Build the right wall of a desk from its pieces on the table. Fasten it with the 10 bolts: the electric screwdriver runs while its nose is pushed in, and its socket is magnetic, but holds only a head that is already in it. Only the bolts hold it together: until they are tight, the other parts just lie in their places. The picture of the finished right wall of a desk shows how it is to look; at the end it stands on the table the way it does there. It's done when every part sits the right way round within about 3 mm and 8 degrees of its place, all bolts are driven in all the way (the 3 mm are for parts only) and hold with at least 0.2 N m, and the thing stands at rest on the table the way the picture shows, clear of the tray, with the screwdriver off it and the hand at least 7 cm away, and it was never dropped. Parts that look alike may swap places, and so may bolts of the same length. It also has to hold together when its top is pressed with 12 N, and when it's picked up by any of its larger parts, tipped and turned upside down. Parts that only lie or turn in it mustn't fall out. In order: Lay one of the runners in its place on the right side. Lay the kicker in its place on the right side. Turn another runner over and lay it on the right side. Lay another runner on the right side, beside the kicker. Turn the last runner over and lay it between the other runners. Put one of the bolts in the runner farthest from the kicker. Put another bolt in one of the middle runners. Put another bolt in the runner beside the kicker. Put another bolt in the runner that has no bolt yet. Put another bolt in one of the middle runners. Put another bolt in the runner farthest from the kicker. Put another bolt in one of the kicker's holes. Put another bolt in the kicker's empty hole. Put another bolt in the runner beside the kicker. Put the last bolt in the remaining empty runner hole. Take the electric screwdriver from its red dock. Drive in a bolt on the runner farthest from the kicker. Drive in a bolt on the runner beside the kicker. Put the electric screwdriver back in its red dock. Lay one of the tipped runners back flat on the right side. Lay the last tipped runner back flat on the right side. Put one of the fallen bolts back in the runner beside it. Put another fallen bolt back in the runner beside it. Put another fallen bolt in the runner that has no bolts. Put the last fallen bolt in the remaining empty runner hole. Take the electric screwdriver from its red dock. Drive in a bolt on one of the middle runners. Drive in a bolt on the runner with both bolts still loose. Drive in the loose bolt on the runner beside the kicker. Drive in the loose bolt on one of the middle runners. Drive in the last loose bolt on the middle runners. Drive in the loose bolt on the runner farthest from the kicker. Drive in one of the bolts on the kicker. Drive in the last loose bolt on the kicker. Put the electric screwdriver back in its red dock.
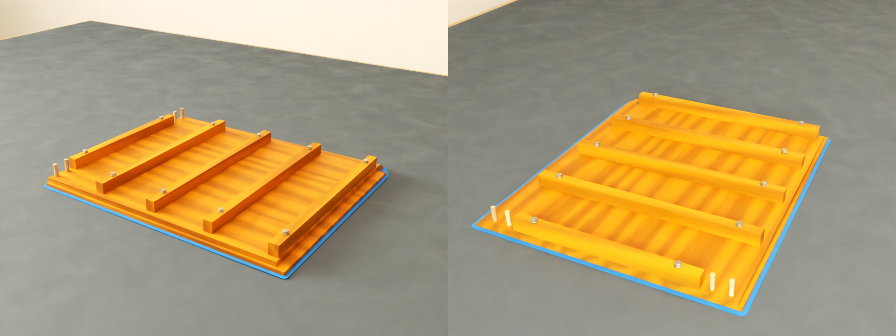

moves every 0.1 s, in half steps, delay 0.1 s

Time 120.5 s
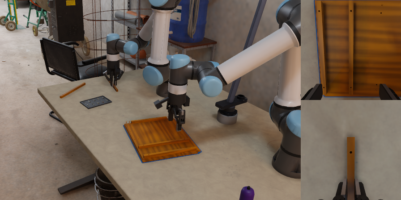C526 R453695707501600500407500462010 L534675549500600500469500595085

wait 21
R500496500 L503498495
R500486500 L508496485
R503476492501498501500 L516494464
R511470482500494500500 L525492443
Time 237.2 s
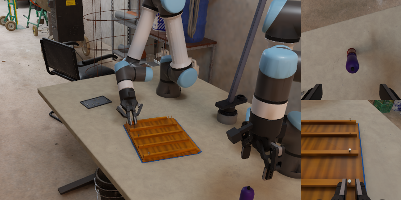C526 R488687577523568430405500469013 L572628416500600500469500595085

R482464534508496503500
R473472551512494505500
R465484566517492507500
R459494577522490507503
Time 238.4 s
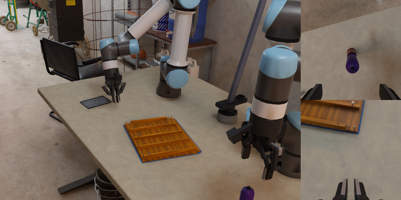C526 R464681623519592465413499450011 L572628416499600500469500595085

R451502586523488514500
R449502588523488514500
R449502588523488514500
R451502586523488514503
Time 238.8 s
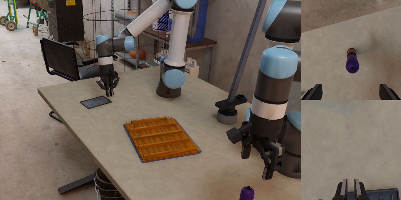C526 R454681642512597482418500443011 L572628416499600500469500595085

R453506582522490515503
R456510574519490515495
R467516559516492512500
R478518541512494508500
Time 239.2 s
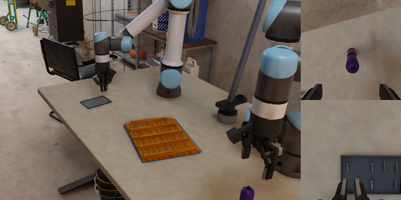C526 R444683659503600495423500436009 L572628416499600500469500595085

R489516523508498506500
R497512511
R498506504
hold
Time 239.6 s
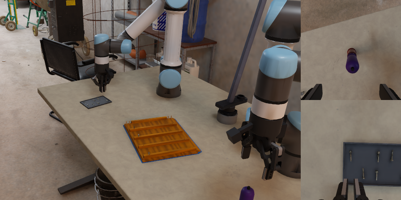C526 R442686663500600500424500435009 L572628416500600500469500595085

hold
hold
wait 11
R501502499503500503500
R504504496505500506500
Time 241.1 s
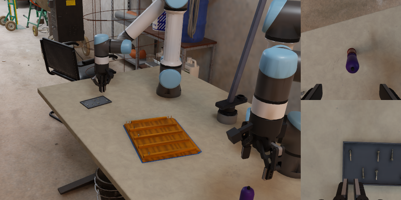C526 R442686663500600500424500435009 L572628416500600500469500595085

R508506491512500511500
R509510486519500515500
R512512484523500520500
R515512484526500523500
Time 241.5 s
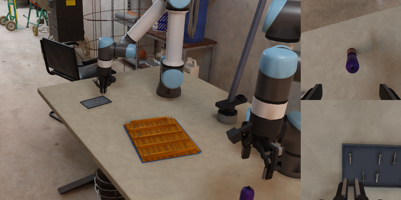C526 R444687661491599511424500435009 L572628416500600500469500595085

R515512484526500523500
R514514482526500523500
R514514482526500523500
R514512482527500521500
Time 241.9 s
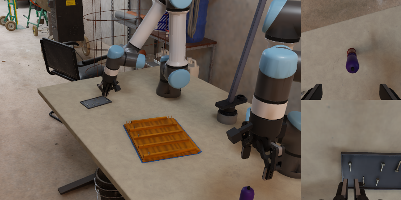C526 R447690657475592530424500435009 L572628416500600500469500595085

R514512485524500521500
R511514488519500518500
R508516491513500512500
R504516496508500506500
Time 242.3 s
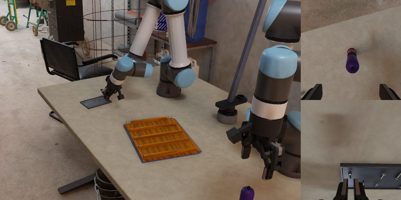C526 R449692654462582544424500435009 L572628416500600500469500595085

R501512499
R500508500
hold
hold
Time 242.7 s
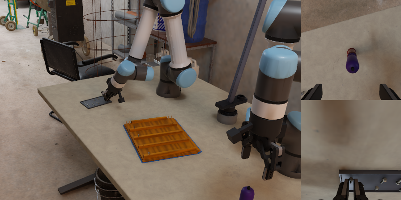C526 R450694654461580546424500435009 L572628416500600500469500595085

R503504500
hold
hold
hold
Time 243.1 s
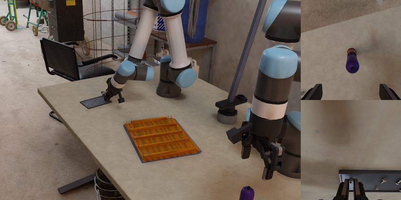C526 R450694654461580546424499435009 L572628416500600500469500595085

R501504501500500497495
R501504501500500497495
R501502501500500500495
hold
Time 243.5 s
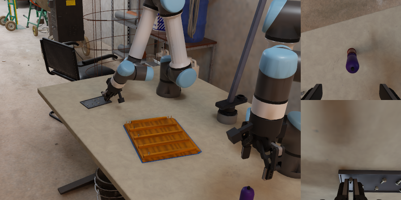C526 R449694654461580546424500435006 L572628416500600500469500595085

hold
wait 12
R503498500
R504488502
R504474499500500497500
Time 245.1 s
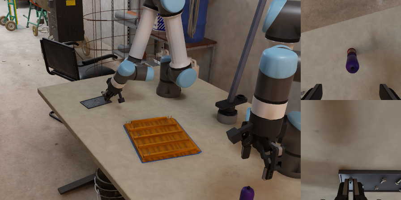C526 R450694654461580546424500435006 L572628416500600500469500595085

R503462495497500497500
R508458479493502495500
R516460461489504491500
R528468438483506483500
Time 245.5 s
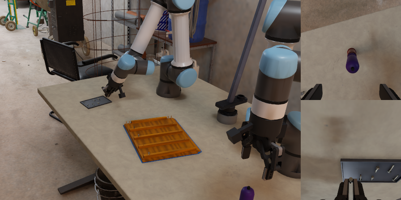C526 R451686651463582544423499436006 L572628416500600500469500595085

R536478420476508479500
R544486411472510477500
R545492409470510476500
R547494408469508477500
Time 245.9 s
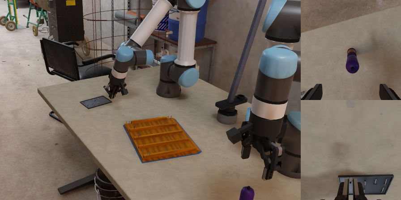C526 R459682633478593530419500441006 L572628416500600500469500595085

R547494405469508477500
R544492402467510478500
R544492402466510477500
R545492404466510477500
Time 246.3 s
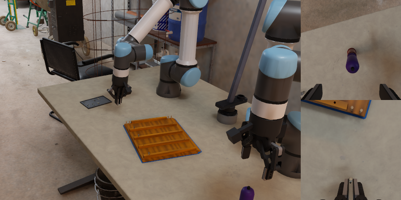C526 R469680613493599510415500447006 L572628416500600500469500595085

R544492402466510480500
R544492402464510481500
R544492405464510481500
R543492403464510481500
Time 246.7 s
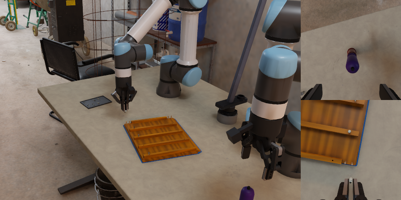C526 R479678592507599486412500453006 L572628416500600500469500595085

R541492402464508481500
R541492402464508484500
R543492401464510484500
R546492401463510485500
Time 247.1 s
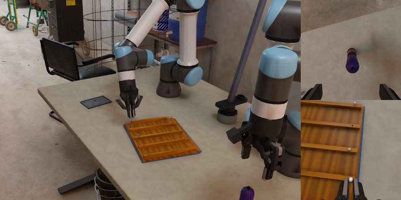C526 R488676571517591462409500459006 L572628416500600500469500595085

R544492402463510485500
R539494409464510487500
R538498416465508488500
R531508435472506490500
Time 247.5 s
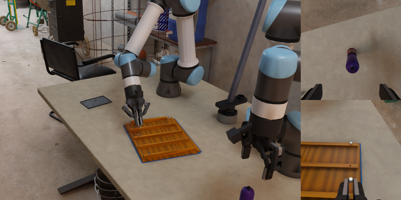C526 R497675550522577440406500466006 L572628416500600500469500595085

R521520457479504492500
R510522478486502496500
R502520490
R500512497
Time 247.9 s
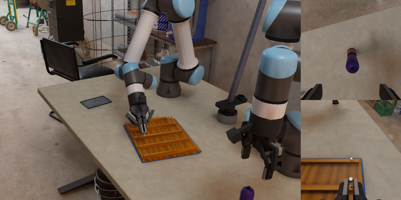C526 R500678542523568431405500469006 L572628416500600500469500595085

R500506500
R499502501
hold
hold
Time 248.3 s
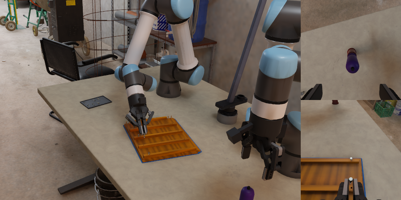C526 R500679542523568430405500469006 L572628416500600500469500595085

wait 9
R500506500
R499514501
R497524503
R497530503
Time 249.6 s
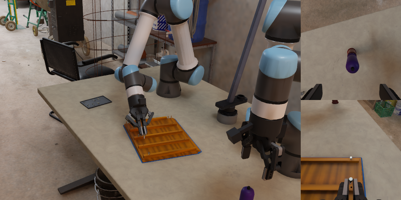C526 R500681542523568430405500469006 L572628416500600500469500595085

R497532500
R500530500
R500520500
R500514500
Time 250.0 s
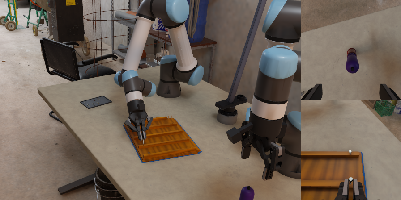C526 R500687542523568430405500469006 L572628416500600500469500595085

R499510499
hold
R500506500
hold
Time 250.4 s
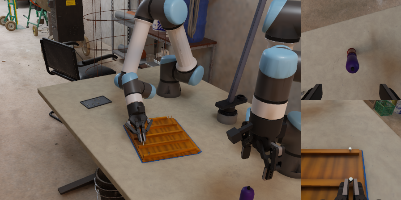C526 R500689542523568430405500469006 L572628416500600500469500595085

hold
hold
hold
hold
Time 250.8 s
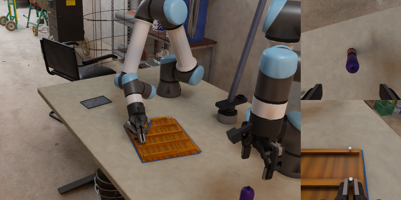C526 R500690542523568430405500469006 L572628416500600500469500595085

hold
R500502500
R500504500
R500506500
R500506500500500500507
hold
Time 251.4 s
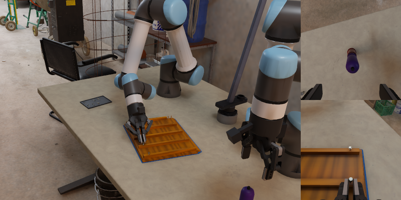C526 R500690542523568430405500469006 L572628416500600500469500595085

hold
hold
hold
hold
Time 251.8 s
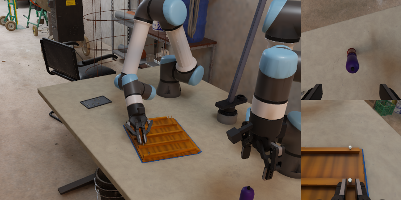C526 R500691542523568430405500469013 L572628416500600500469500595085

hold
hold
hold
hold
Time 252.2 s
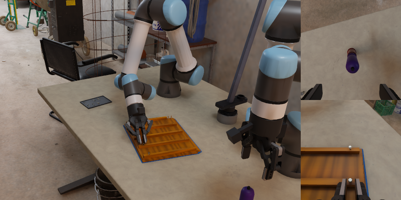C526 R500691542523568430405500469013 L572628416500600500469500595085

hold
hold
hold
hold
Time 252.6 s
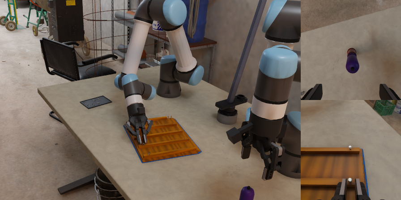C526 R500691542523568430405500469013 L572628416500600500469500595085

hold
hold
hold
hold
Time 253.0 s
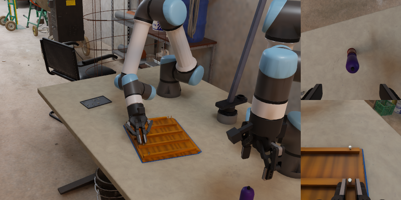C526 R500691542523568430405500469013 L572628416500600500469500595085

hold
hold
hold
hold
